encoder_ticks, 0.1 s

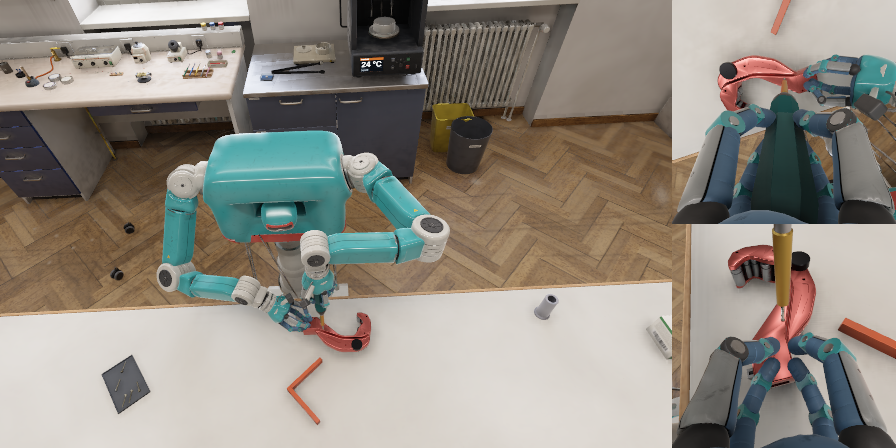R joints 33 21 -53 111 -137 53 -51, 373 75 824, 22 79 -57, 58 -58 -58, 15, tips 0 -14 123, 14 0 123, 0 14 123, -14 0 123. L joints 85 48 -62 115 -84 97 20, 386 129 993, 1 -1 -100, 42 -91 1, 25, tips 0 20 123, 19 0 123, 0 -19 123, -20 0 123. Torso joints 413. Base. Camera 956 196 1930, -67 -1 -74, 2 100 -4
2419,2284,1448,3306,493,2645,1472,15,0,-14,123,14,0,123,0,14,123,-14,0,123,3011,2594,1346,3359,1094,3153,2273,25,0,20,123,19,0,123,0,-19,123,-20,0,123,413,0,0,2048

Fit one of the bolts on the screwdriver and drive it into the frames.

2419,2284,1448,3306,493,2645,1472,15,0,-14,123,14,0,123,0,14,123,-15,0,123,3009,2596,1345,3360,1093,3152,2272,10,0,2,113,-9,-2,106,0,8,107,8,-2,106,413,0,0,2048
